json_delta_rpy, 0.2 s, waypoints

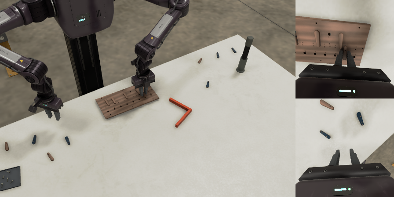R 389 -330 92, 0 1 -100, -76 -64 -1, 32. L 417 130 34, 0 0 -100, 4 100 0, 13. Base. Camera 1348 -391 1148, -58 34 -74, 51 86 0

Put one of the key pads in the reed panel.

{"right": {"position": {"x": 0.2, "y": -0.4, "z": -0.2}}, "left": {"position": {"x": 0.3, "y": 0.4, "z": -2.5}, "rotation": {"roll": -0.2, "pitch": -0.1, "yaw": 0.9}, "grip": 0.00}}
